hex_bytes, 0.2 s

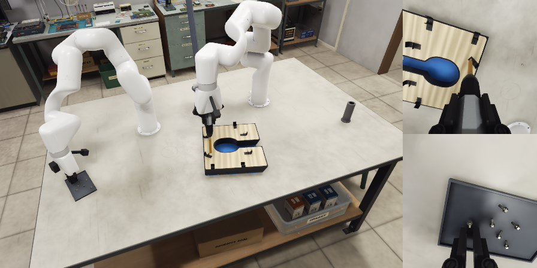R -620 888 804, -3 100 -3, 80 0 -61, 8. L -7 673 902, 0 100 -1, -95 0 -32, 29. Camera 923, -4 64 77, 100 6 0

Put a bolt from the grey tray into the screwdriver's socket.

8017F8826800800800E5C800800800800800800FFF
